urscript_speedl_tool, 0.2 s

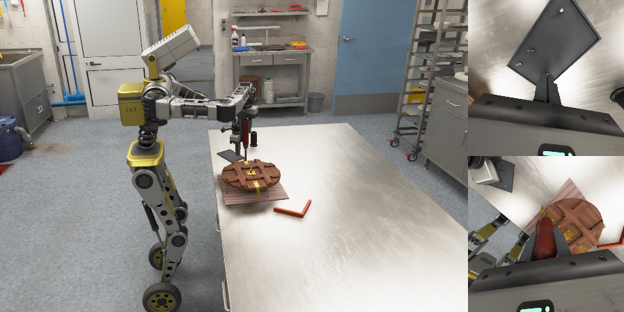R 47 679 1765, 0 100 0, 92 0 -40, 31. L 10 897 1974, 0 100 -1, 44 0 90, 2. Base. Camera 926, -1 42 91, 100 1 0

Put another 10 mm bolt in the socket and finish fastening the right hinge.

speedl(in_tool([0.000, 0.000, 0.000, 0.00, 0.00, 0.00]), a=5) # right
rq_move(255) # right
speedl(in_tool([-0.019, -0.041, -0.090, 0.39, -0.10, -0.62]), a=5) # left
rq_move(254) # left
set_base([0.000, 0.000, 0.00])
